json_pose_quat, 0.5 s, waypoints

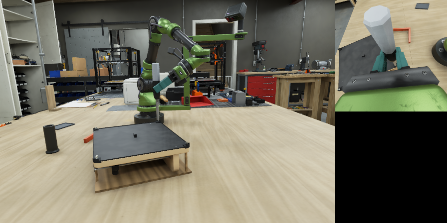R 308 79 223, 7 -83 -56, -100 -9 0, 28. Camera 1141 149 301, -98 -4 -20, -3 100 -3
{"arm": {"position": [0.308, 0.079, 0.223], "rotation": [0.318, 0.650, -0.596, 0.348], "gripper": 0.028}}

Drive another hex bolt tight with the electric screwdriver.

{"arm": {"position": [0.307, 0.079, 0.221], "rotation": [0.319, 0.650, -0.596, 0.347], "gripper": 0.000}}
